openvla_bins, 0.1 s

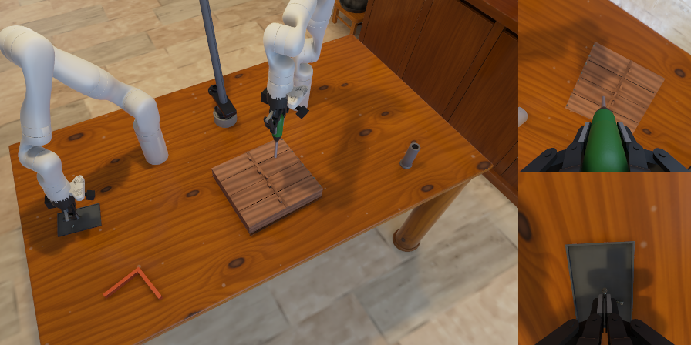R -647 147 1312, -8 59 80, 26 79 -56, 2. L 57 -155 1205, -2 59 81, -55 67 -50, 37. Camera 1966, 1 -58 -82

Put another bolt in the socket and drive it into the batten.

135 121 122 131 127 123 0 128 128 128 128 128 128 0
